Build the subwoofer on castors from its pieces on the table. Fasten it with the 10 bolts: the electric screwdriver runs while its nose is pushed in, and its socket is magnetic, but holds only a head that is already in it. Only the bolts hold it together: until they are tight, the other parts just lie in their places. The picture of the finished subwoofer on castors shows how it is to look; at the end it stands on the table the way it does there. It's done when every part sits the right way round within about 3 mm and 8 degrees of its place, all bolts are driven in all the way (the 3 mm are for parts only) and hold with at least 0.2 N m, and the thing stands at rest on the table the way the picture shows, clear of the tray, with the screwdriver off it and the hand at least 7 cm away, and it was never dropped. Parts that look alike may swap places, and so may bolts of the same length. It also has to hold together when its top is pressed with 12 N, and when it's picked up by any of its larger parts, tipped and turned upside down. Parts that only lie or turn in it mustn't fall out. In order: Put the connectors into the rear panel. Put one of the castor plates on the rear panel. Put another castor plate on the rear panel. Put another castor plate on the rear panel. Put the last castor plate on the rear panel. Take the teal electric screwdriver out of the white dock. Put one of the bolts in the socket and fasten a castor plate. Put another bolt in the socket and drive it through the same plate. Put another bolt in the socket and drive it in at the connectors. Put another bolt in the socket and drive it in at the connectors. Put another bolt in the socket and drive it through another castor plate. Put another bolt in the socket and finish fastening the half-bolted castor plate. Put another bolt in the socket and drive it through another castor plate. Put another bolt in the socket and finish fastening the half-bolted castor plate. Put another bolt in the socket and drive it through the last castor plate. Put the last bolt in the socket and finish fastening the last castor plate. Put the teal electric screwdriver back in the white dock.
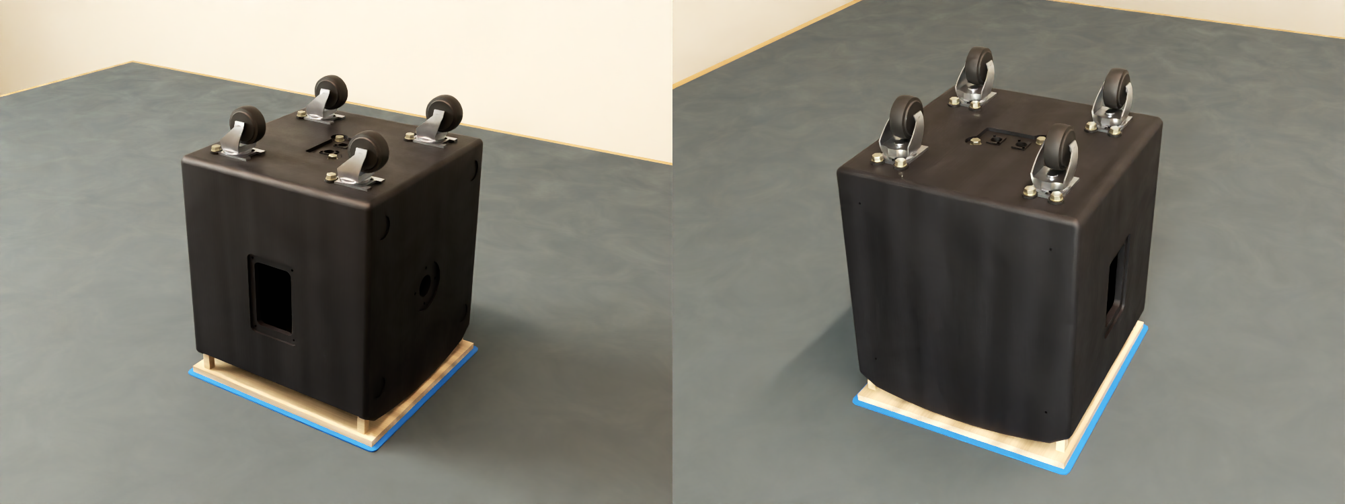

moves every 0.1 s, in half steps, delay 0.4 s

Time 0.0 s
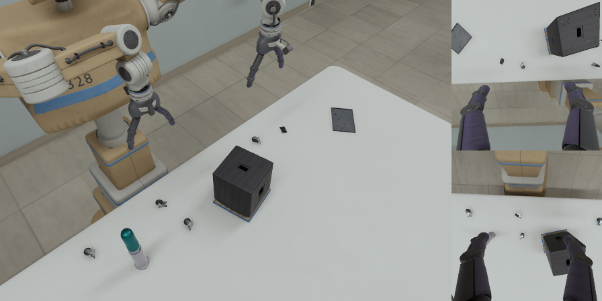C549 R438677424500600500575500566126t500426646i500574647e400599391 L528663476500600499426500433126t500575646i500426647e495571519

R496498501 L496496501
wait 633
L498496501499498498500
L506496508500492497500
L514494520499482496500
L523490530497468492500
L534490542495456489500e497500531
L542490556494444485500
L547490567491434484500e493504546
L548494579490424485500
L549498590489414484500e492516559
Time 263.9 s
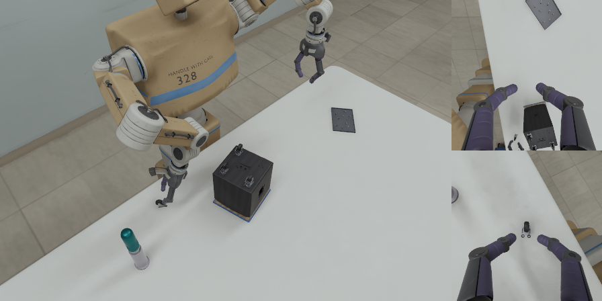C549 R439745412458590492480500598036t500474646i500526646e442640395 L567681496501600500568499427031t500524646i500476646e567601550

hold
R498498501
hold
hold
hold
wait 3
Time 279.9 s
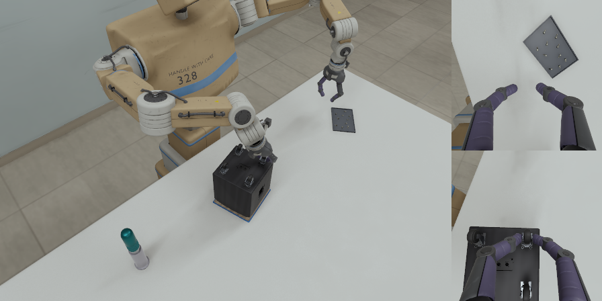C549 R524708425525590534583498444014t500485646i500516646e452635402 L603729524500600500568500427031t500524646i500476646e582636568

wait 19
R497502500
R499506498501500502500
R499506498
R499504498500500503500
R497504500
R497502502
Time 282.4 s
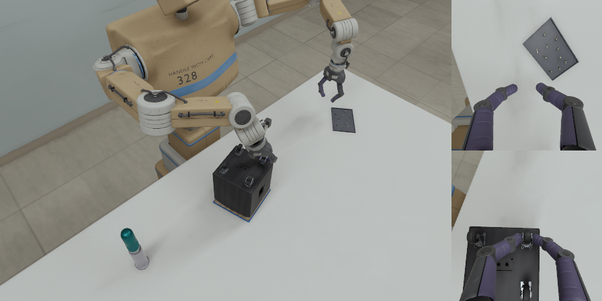C549 R524709425525590534583498444014t500485646i500516646e452636403 L603730524501600500568499427031t500524646i500476646e582636569

R497504502i500476488
R497504500
R496498501
Ri500477489
hold
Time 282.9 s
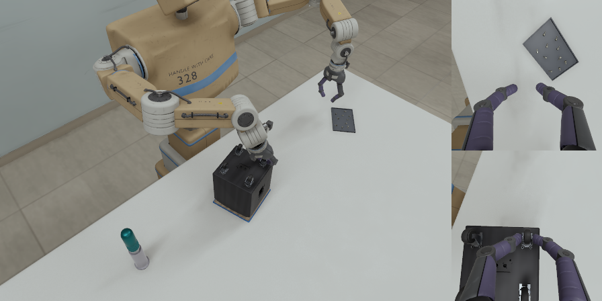C549 R524711425524591534583500444014t500485646i500516646e454637404 L603730524501600500568499427031t500524646i500476646e582636569

hold
hold
hold
Rt500516493
hold
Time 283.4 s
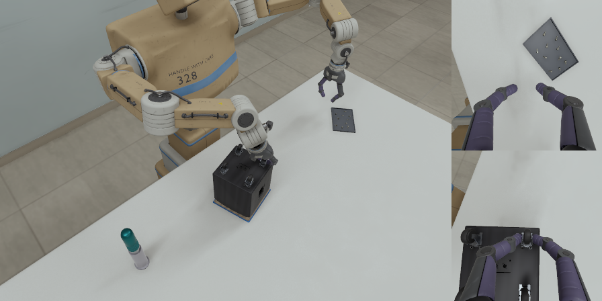C549 R524711425524591534583500444014t500485646i500515646e454637404 L603730524501600500568499427031t500524646i500476646e582636569

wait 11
R496498501
R494498499500498500500
hold
R494498499
R496498501
hold
R497500502
hold
hold
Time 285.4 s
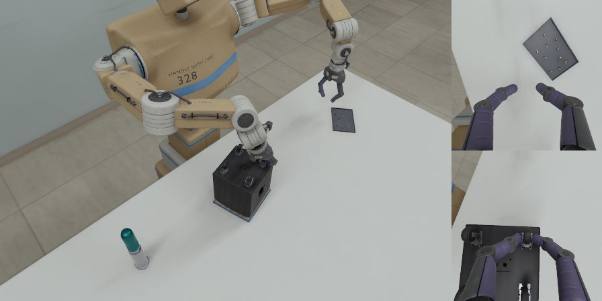C549 R524711425523591535583500444014t500485646i500515646e454637404 L603730524501600500568499427031t500524646i500476646e582636569

R496500501
hold
hold
hold
hold
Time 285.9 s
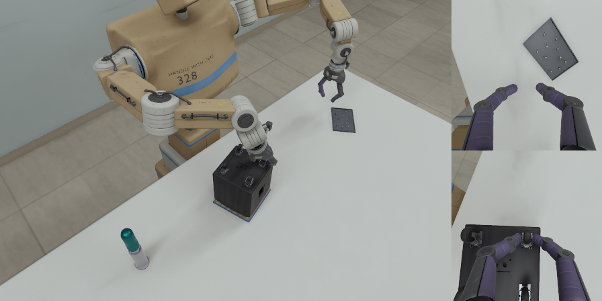C549 R524711425523591535583500444014t500485646i500515646e454637404 L603730524501600500568499427031t500524646i500476646e582636569

Re511536502
hold
hold
hold
hold
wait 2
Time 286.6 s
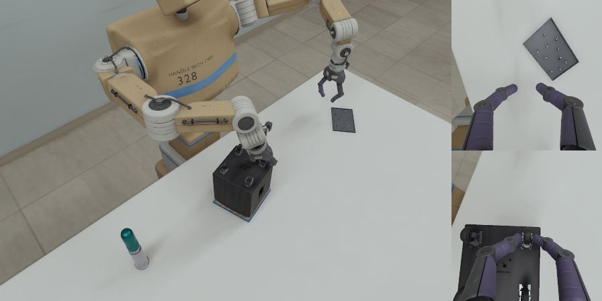C549 R524711425523591535583500444014t500485646i500515646e454641403 L603730525501600500568499427031t500524646i500476646e582637569

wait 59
Ri500477490
hold
hold
hold
hold
hold
hold
hold
hold
hold
hold
hold
hold
hold
hold
hold
hold
hold
hold
hold
hold
hold
hold
hold
hold
hold
hold
hold
hold
hold
hold
hold
hold
hold
Rt500510496i500486494
Rt500502499i500497499
Rt500498500i500502500
Rt500496500i500503500
Rt500493500i500506500
Rt500493500i500507500
Ri500505500
Rt500498500i500502500
R496492501
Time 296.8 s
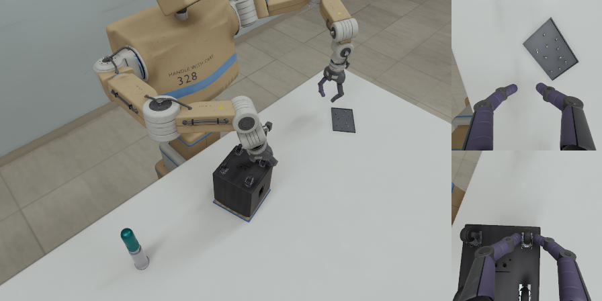C549 R524711425523591535583500444020t500482646i500518646e454641404 L603730524501600500568499427031t500524646i500476646e582637569

R495478496
R494464495
R492452496e498462504
R487446495499494498500t500499500i500501500
R475448486493478493500e484448501
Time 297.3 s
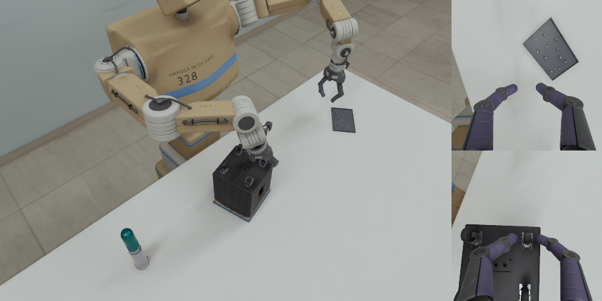C549 R524711425523591535583500444032t500476646i500524646e454641403 L603730524501600500568499427031t500524646i500476646e582637569

R460460474486460488500t500498500i500502500
R443476464480440485500t500498500
R432490455476426483500t500497500i500503500
R428496450475420481500
R430498452476422483500t500496500i500504500e456468489
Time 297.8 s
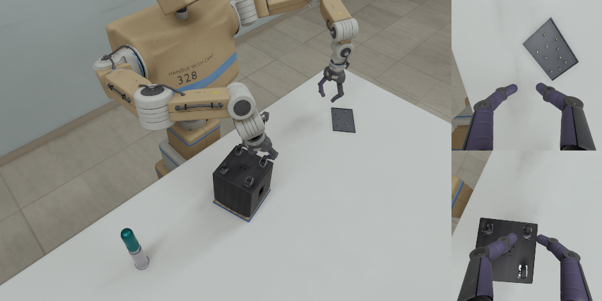C549 R520699421523591533588495453033t500475646i500524646e451631403 L603730524501600500568500427031t500524646i500476646e582636569

R431500453475420486500
R432500452476420487500t500496500i500504500
R435498453479420488500
R434496454479418488500t500497500i500504500
R432498455479418490500
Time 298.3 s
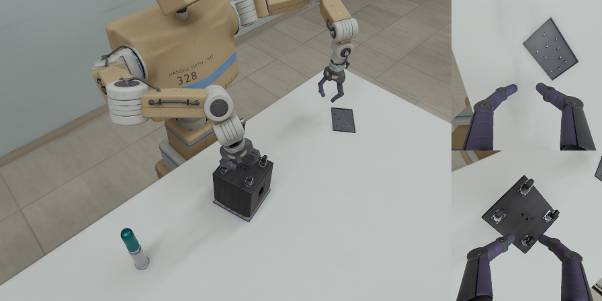C549 R504697408518595527595476521041t500470646i500528646e438623398 L603729524501600500568499427031t500524646i500476646e582636569

R432500455479416490500t500497500i500504500
R432500452480416492500
R434498454482418495500t500496500i500504500e472492498
R434496454483418497500e472502495
R434494454483418497500t500496500i500504500
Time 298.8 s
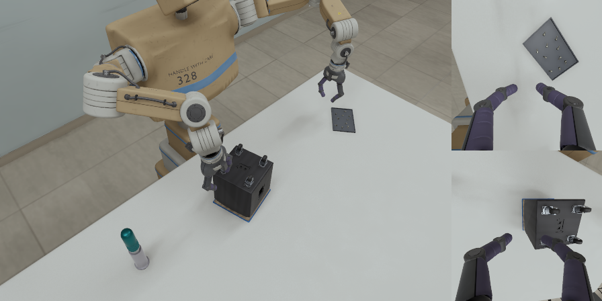C549 R488697394512597519551478583050t500466646i500533646e427616397 L603730524501600500568499427031t500524646i500476646e582636569

R432496455484416499500
R433496457486416500500t500496500i500504500e474498498
R435498455486416500500
R438500453487418502500t500497500i500503500
R443500457490426502500e483500500
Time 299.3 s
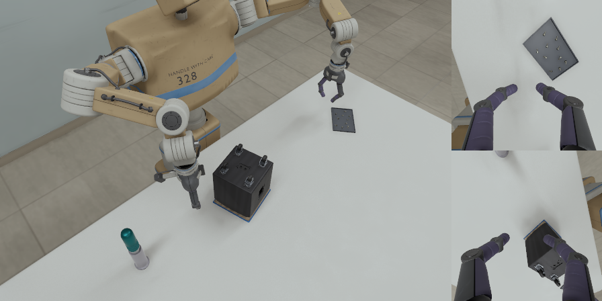C549 R472697381506599510478491597060t500461646i500538646e417614396 L603730524501600500568500427031t500524646i500476646e582637569

R453500467492442503500t500498500i500502500
R463500479493458505500
R476498487495472503500
R489496495498486501500
hold
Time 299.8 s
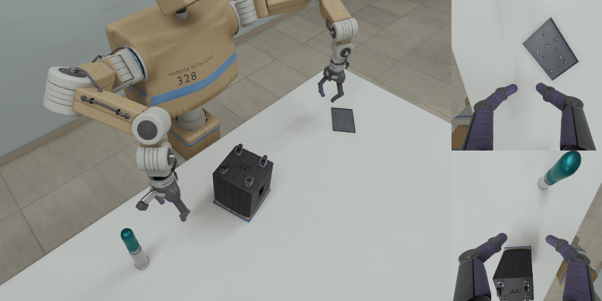C549 R456697370501600502420499560067t500457646i500541646e409613396 L603729524501600500568499427031t500524646i500476646e582637569

R497498502
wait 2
R498498501 B497493500
B493480499
B488466498
B485458497
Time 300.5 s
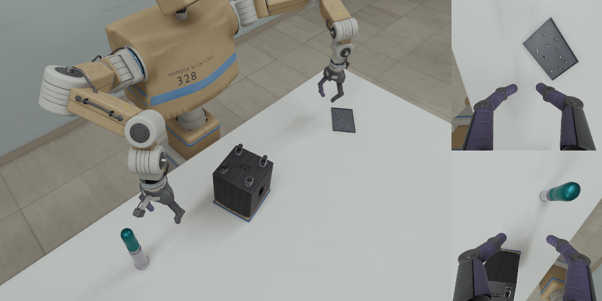C549 R452697368499600500411499545069t500456646i500542646e406612397 L603729524501600500568499427031t500524646i500476646e582637569

B484456497
B485461497
B489472498
R506496505498500501500 B494485499
hold
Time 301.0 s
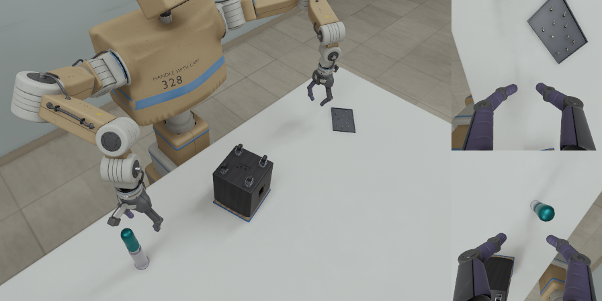C549 R436697361500600500411499546069t500456646i500542646e393613392 L588729517501600500568499427031t500524646i500476646e570636563

hold
R500496503
hold
hold
hold
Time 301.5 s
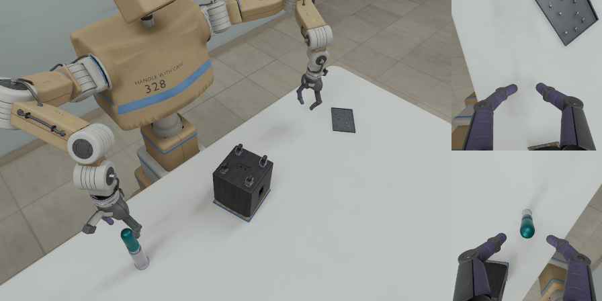C549 R427697358499600500411499546069t500456646i500542646e381612387 L579730513501600500568500426031t500524646i500476646e559637557

hold
hold
hold
hold
hold
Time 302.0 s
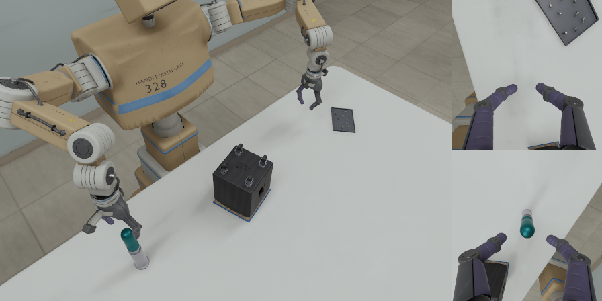C549 R426697358499600500411499546069t500456646i500542646e381612387 L579729513501600500568499426031t500524646i500476646e559637558

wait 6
R497492502
R493484505502500499500
R493504505
R495540503e500532483
R497566502
R497570500t500502500i500497500e500554476
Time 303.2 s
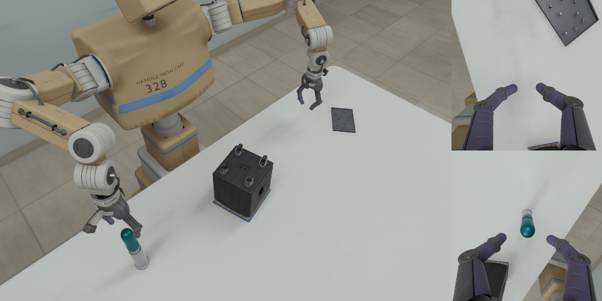C549 R426697358499600500411499546069t500456646i500542646e381612387 L579729513501600500568499426031t500524646i500476646e559637558

R497566500t500504500i500495500
R496558501t500510499i500486499e500546483
R497554502t500518497i500475495
R497552502t500525494i500465490
R498544501t500499501i500505501e506532488
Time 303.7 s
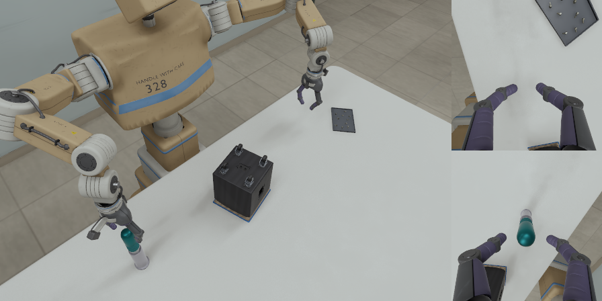C549 R426708358499600501411499546069t500457646i500542646e380620384 L579729513501600500568499426031t500524646i500476646e559637558

R498532501t500491503i500515504
R496528501t500489503i500517505e503526493
Rt500495501i500508502
Rt500499500i500501500
Rt500501500
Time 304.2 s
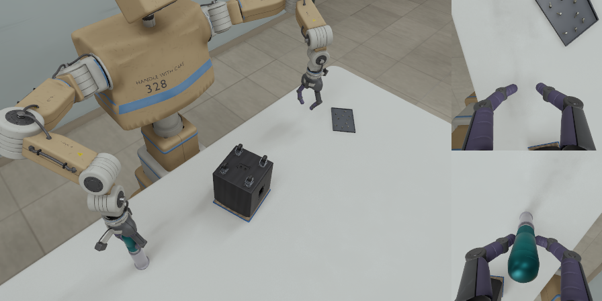C549 R426721358500600500411499546030t500474643i500521642e380629380 L579729513501600500568499426031t500524646i500476646e559636558

R500498503
hold
hold
hold
hold
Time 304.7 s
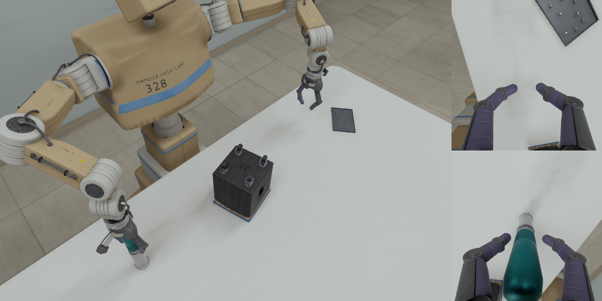C549 R425725358500600500411499546054t500464646i500535647e380632379 L579729513501600500568499426031t500524646i500476646e559636558

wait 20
R498502501
R501506502502498499500
R501506502
R498506501
R497504502
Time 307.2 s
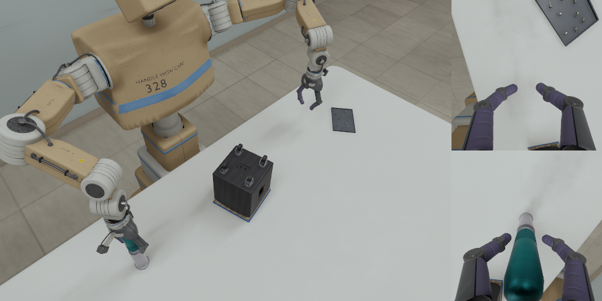C549 R426725358500600500411499546053t500465646i500534647e380632379 L579729513501600500568499426031t500524646i500476646e559636558

R497504502
R498504501
R498504501
R498498501
hold
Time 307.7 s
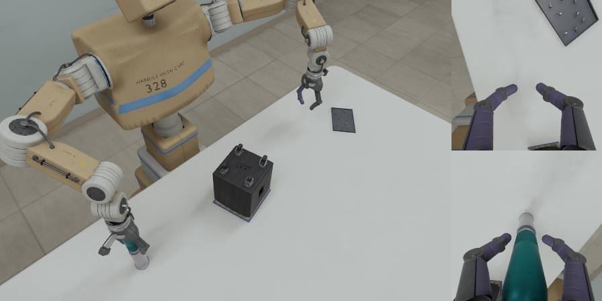C549 R426727358500600501411499546053t500465646i500534647e380634379 L579729513501600500568499426031t500524646i500476646e559636558

hold
hold
R497498502
hold
hold
hold
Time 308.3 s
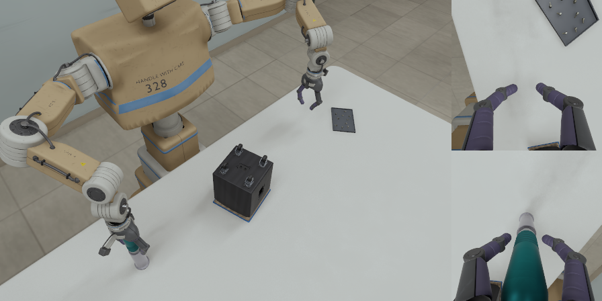C549 R426727358500600501411499546053t500465646i500534647e380634379 L579729513501600500568499426031t500524646i500476646e559636558

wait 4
Rt500505500i500495500
hold
Rt500506500i500495500
Rt500506500i500495500
Rt500506500i500495500
Rt500506500i500495500
Rt500506500i500495500
Rt500500499i500495500
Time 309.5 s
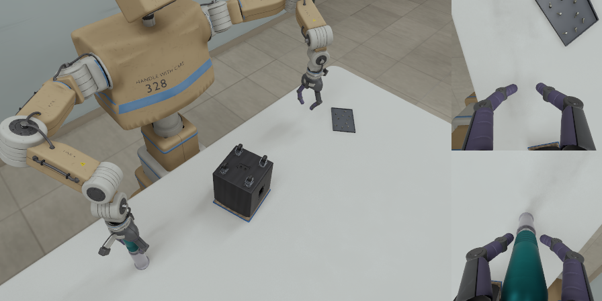C549 R426727358500600501411499546044t500470646i500530647e380634379 L579729513501600500568499426031t500524646i500476646e559636558

Ri500495500
Ri500495500
Rt500510498i500492497
Rt500521494i500478491
Rt500529488i500466482
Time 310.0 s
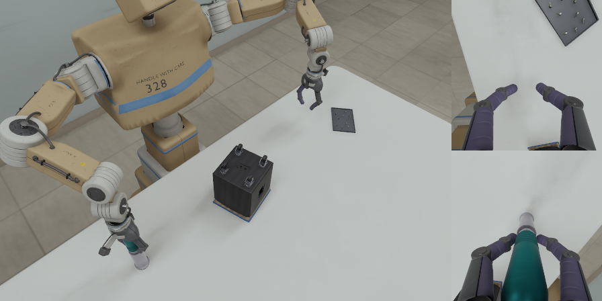C549 R426727358500600501411500546031t500476647i500523647e380634379 L579729513501600500568499426031t500524646i500476646e559636558

Rt500528487i500464481
Rt500528487i500463480
hold
hold
hold
hold
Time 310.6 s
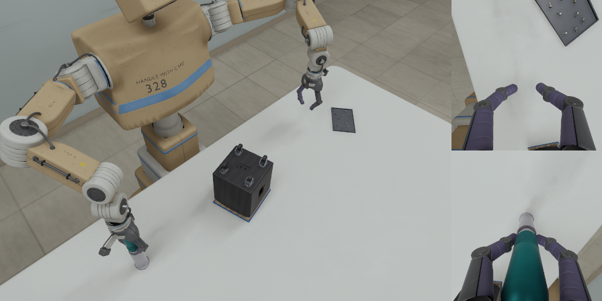C549 R426727358500600501411500546026t500478646i500520646e380634379 L579729513501600500568499426031t500524646i500476646e559636558

hold
hold
hold
hold
hold
hold
hold
hold
R497496502501500502500
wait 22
Rt500527488
hold
hold
Lt500503501i500497501
Lt500516504i500484504
Lt500531504i500467504
Lt500543500i500461501
Lt500535496i500465496
Lt500519496
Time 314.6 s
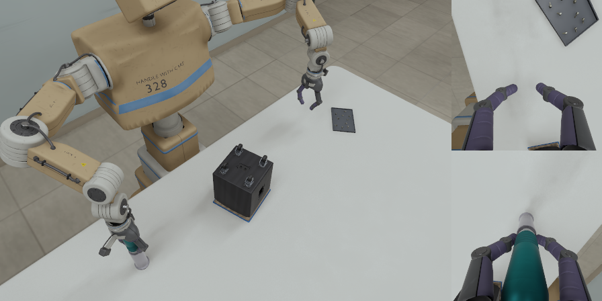C549 R426727358500600502411499546026t500478646i500520646e381634379 L579729513501600500568499426032t500525646i500476646e559636558

Lt500507497i500489497
hold
hold
hold
hold
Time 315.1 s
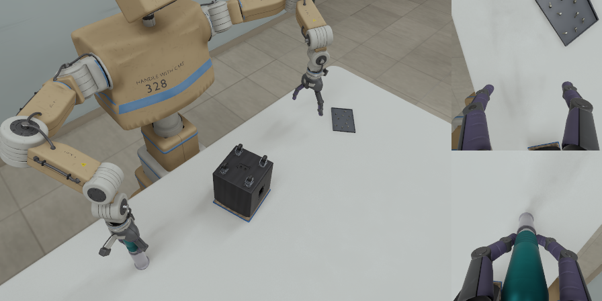C549 R426727358500600502411499546026t500478646i500520646e381634379 L579729513501600500568499426125t500572647i500430648e559636558

R497494502 L498498501500498500500t500498500i500502500
R498482504 L496500498500484500500t500494502i500507502
R498466504 L493502493498464501500t500488504i500516505
R497452502 L486506488500442503500t500479505i500530506
R498446501 L486510483500424503500t500479503i500532504
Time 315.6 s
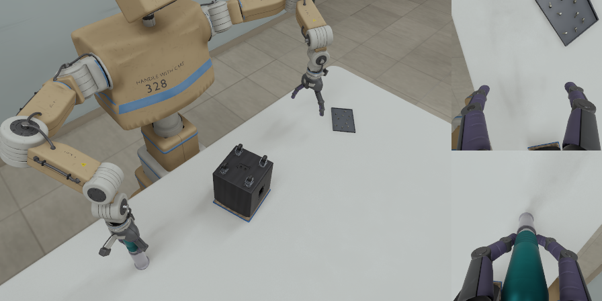C549 R426727358500600502411499546026t500478646i500520646e381634379 L579729513501600500568499426126t500575646i500426647e559636558

R501430502 L485512481501414504500t500479501i500534500
R501416502 L485510481501410504500t500486499i500522497
R500400503e505444518 L485510481501408504500t500488497i500517495e503508481
R499396506500502500500e510434525 L485510481501410504500t500483494i500517490
R507404520500508500500e513432530 L485510481501410504500t500480492i500517489
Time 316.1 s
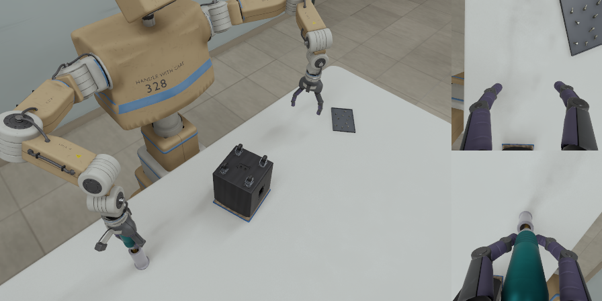C549 R426719358500600502411499546026t500478646i500520646e379630380 L577731510500600500591501458084t500554651i500453653e559638556

R513414540500516500500e515436531 L485512481502408506500t500483492i500513491
R521426561498524501500e513442532 L485512481502408506500t500490494i500507496
R526434572498530501500e512450531 L483512483505410507500t500512498i500482492
R528438578501532502500e514452534 L485512481505410507500t500511492i500479493
R527440581503532500500e517452535 L485510479505412507500t500502491i500490493
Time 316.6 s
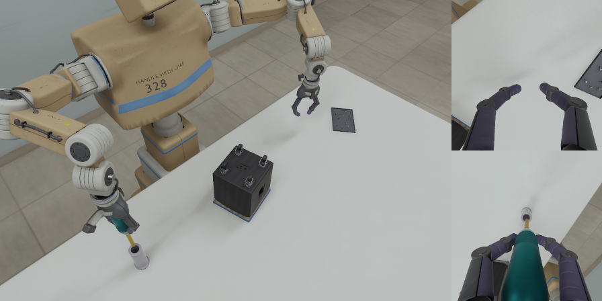C549 R426696360500600501412500548026t500478646i500520646e378616385 L573735505496600499593504538024t500527645i500486643e560641552

R528442583500532500500 L485510481505412507500
R528442583500532500500e518460533 L483510483506410505500t500504499i500507498
R523450572502528499500 L485510486506420505500t500504498i500506499
R521456561502524499500 L487506485505430507500t500499498i500505500
R515468546503518500500e517476527 L489504488503448505500t500490498i500505500
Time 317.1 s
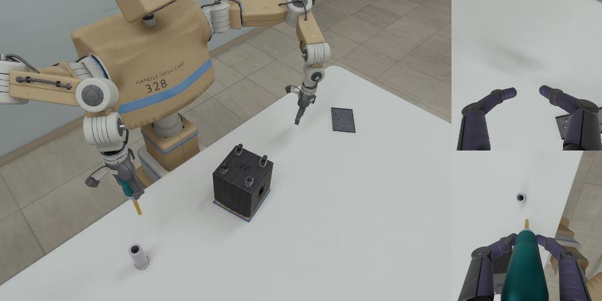C549 R432681375500600500425500566026t500478646i500520646e379602394 L569738499491600498542505590035t500528636i500476633e561645547

R511476534503512500500e513476530 L493502493502464503500t500496499i500502499
R505486518 L496498498501482502500t500493497i500510495
R500492507500502500500 Lt500489494i500517489
L497498500t500485492i500522486
Lt500488495i500516491
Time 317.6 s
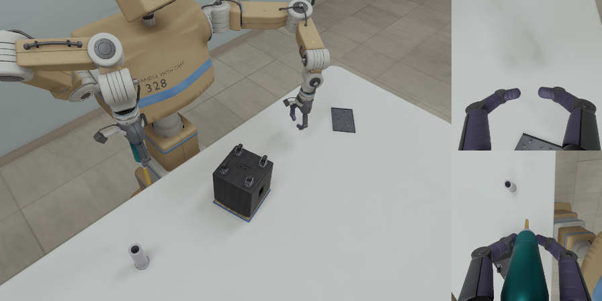C549 R439667394500600500446500584026t500478646i500520646e382593402 L566741494488599496468500595023t500524630i500483631e561650544

Lt500502505i500488509
Li500488508 B501504500
B502513500
B504525500
B506538499
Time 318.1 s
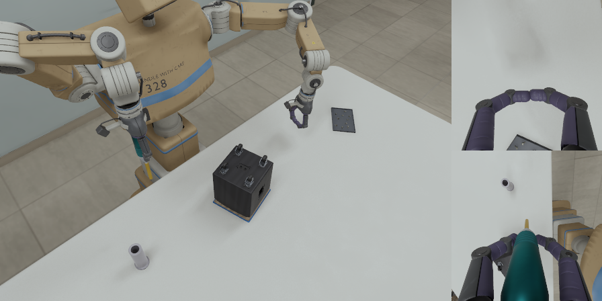C549 R440666396499600500448500585026t500478646i500520646e383592405 L566742493487599495460499592000t500512625i500498623e561650544

B507549499
B508556499
R498496504 B509562500
B510564500
B510564499
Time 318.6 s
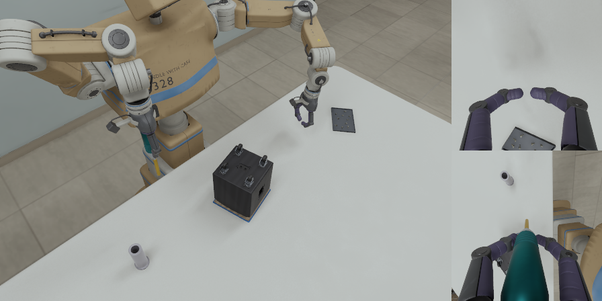C549 R447666401500600500448500585026t500478646i500520646e391592410 L573741498488599496461499592010t500514630i500487631e569650549

B509561499
B508554500
B507546500
B505535500
B503522500
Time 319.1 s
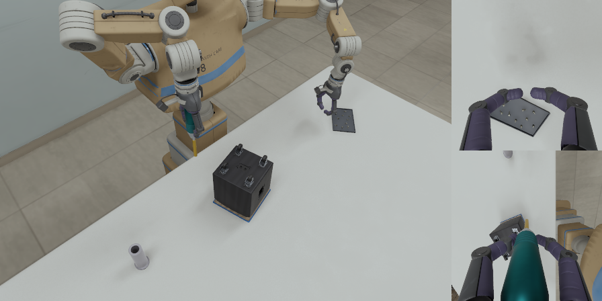C549 R475666419500600500448500585026t500478646i500520646e418592428 L601742516487599496461499592010t500514630i500487631e596650567

hold
hold
hold
L500498503
hold
